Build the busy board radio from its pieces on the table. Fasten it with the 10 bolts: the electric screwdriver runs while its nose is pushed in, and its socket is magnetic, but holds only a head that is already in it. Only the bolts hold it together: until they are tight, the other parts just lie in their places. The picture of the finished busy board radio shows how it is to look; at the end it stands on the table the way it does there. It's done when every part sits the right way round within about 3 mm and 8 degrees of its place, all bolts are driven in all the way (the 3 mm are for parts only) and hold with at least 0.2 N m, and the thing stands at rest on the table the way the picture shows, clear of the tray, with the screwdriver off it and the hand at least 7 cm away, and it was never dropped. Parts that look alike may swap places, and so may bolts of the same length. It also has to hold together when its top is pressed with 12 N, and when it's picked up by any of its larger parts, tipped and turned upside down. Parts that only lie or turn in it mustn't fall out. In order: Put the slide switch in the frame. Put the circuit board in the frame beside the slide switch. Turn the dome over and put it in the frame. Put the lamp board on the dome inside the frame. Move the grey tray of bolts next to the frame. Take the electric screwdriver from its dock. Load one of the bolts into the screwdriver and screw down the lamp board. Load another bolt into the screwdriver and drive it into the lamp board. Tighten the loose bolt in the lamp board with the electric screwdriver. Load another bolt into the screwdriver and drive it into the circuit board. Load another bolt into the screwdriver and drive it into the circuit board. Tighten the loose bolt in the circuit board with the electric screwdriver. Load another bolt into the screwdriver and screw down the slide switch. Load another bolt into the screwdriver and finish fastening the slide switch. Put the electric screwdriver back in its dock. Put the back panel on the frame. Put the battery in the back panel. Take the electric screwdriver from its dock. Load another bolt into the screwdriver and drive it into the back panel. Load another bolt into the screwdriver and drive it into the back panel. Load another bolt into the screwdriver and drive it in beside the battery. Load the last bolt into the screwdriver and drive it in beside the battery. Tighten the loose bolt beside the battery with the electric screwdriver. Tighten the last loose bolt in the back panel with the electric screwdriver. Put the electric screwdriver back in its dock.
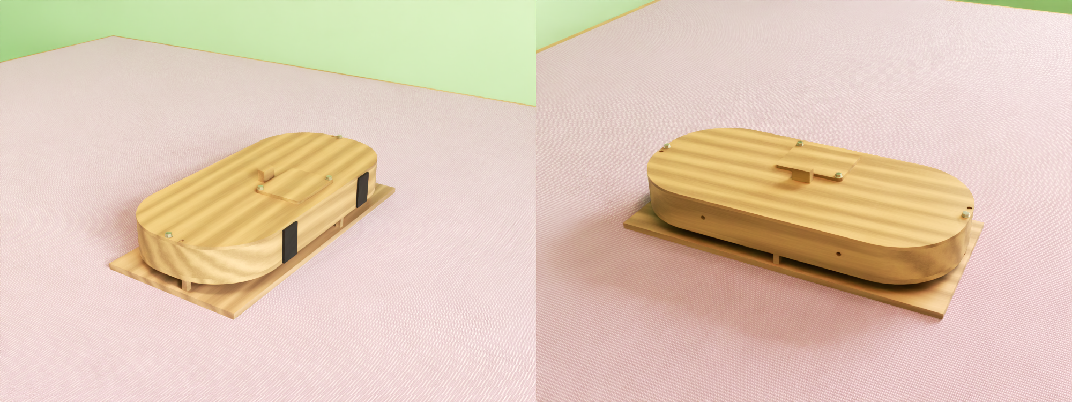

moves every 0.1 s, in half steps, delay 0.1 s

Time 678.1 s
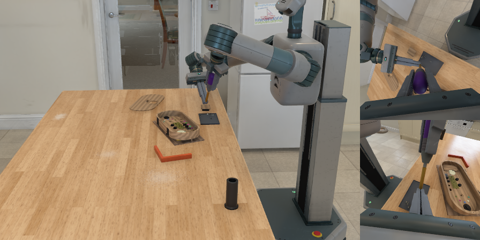C521 R534679772521567429404500472001e571650886 L538653758489586549559546434034e538572643

L503492495
L503492495
L505494496e503498495
hold
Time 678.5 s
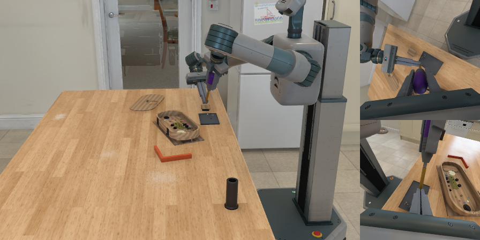C521 R534678772521567429404500472001e571650886 L538652758489586550558546433034e539572642

L504496498
hold
hold
hold
hold
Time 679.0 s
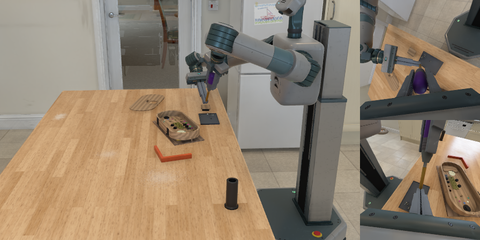C521 R534678772521567428404500472001e571650886 L539652758489586550558546433034e539571642

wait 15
L504494498
hold
hold
hold
hold
hold
hold
hold
hold
hold
hold
L503498499
L502502501
hold
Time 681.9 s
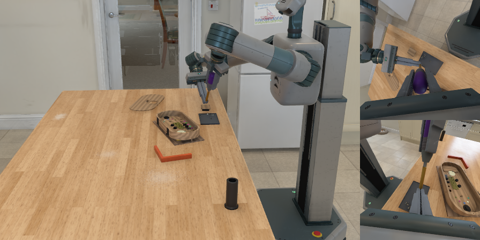C521 R534678772521566428404500472001e571650886 L539652758489586550558546433034e539571642

hold
hold
hold
L503498499
L504496498
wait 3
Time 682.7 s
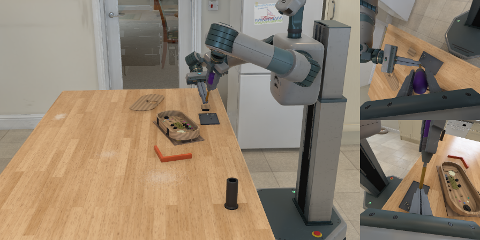C521 R534678772521567428404500472001e571650886 L539652758489586550558546433034e539572642

R501500498500500500514
R501500498500500500512 L503496499501500498500
hold
R503498499
hold
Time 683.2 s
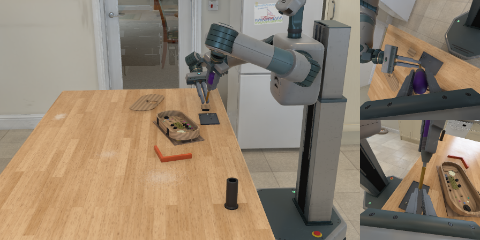C521 R534678772521567428404500472013e571650886 L539652758489586550559546433034e539572642

hold
hold
hold
hold
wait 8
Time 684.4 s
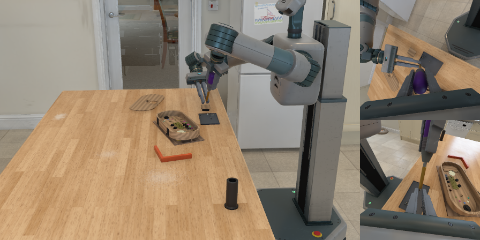C521 R534678772521567428404500472013e571650886 L539652758489586550559546434034e539572642

hold
hold
hold
hold
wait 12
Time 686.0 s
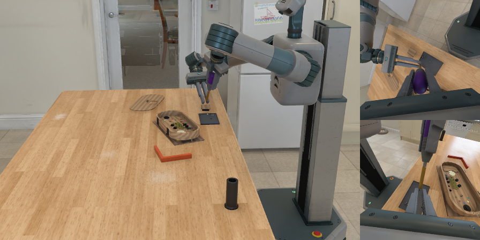C521 R534678772521567428404500472013e571650886 L539652758489586550559546434034e539572642

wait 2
R502496501 L502492497
R501492507500500500509 L503486495
R496484519 L504474493
R493476528500502500512 L506460490
R486470536503506495500 L507446488e522472482
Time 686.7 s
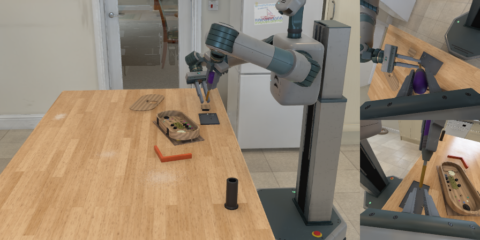C521 R534677773521567428404500472022e572649886 L539650757489586550559546434034e540571642

R482466536505512487511 L504436484
R472468525509524473500 L498436480497500501500
R463474509514540455512 L483442477494502499500
R456482489521556438500 L461458475488504498500
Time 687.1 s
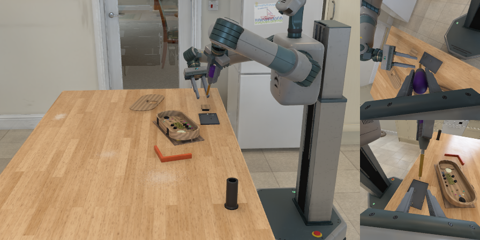C521 R531673779521567428403507478041e573645888 L539641755489586550559546433034e544566638

R449490473526570425511 L437478473480506495500
R445494464530578416500 L413496471471506495500e481504537
R439494461532582412512 L396510468465508494500
R438494460532584412500 L386516465463508493500
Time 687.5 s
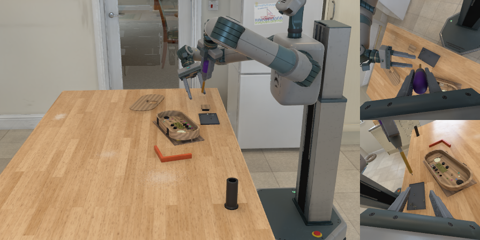C521 R523670776522567430412545515064e565643884 L530637751493591541558537427034e543566640

R437492462532586412511 L381518462461508492500e463514578
R438494460532588412500 L383522463461508492500
R440494459533588413512 L389524464463508493500
R441494457533586413500 L406530472469508494500
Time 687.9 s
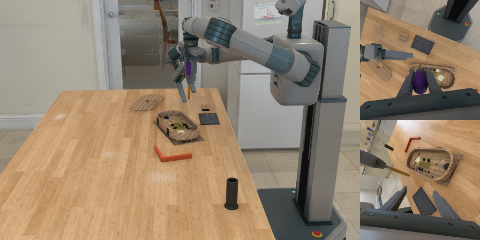C521 R512670770523568431462572558087e555640877 L511640746500598520556517419034e538568651

R441492457533586413511e443462447 L426536476474506497500
R442492456535588414500 L451544481482504499500
R442490456535588414512 L473552487
R442494456534586416500 L489556491e487530515
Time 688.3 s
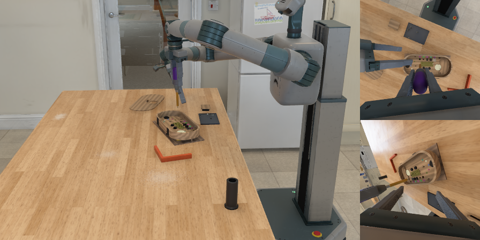C521 R502669763525569432530562573110e546634868 L497646742504600505553502415034e533572662

R444498457534584420505 L498558496
R451506456531574430500 L499554497
R464514459526562441500 L500548500
R478528458518544457500 L503540499
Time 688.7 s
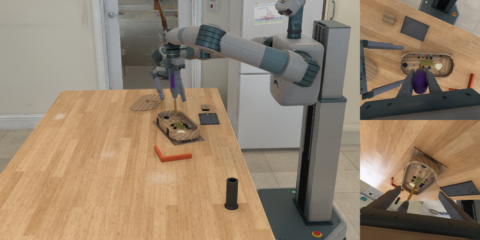C521 R492669757525570433582522554127e538629859 L495656741504600503552500415034e531576664

R493540457510528474500 L503530499
R505550459 L503516499500500500500
R513554461502506497500 L503506499
R515550465
